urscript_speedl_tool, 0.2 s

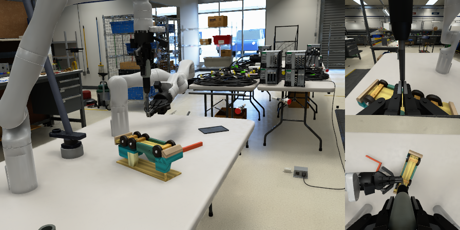R -109 109 1213, -1 100 1, -37 0 -93, 35. L -101 287 1236, -39 25 -89, -92 0 40, 2. Camera 509, -1 24 97, 100 4 0

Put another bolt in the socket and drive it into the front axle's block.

speedl(in_tool([0.000, 0.000, 0.000, 0.00, 0.00, 0.00]), a=5) # right
rq_move(179) # right
speedl(in_tool([0.000, 0.000, 0.000, 0.00, 0.00, 0.00]), a=5) # left
rq_move(205) # left
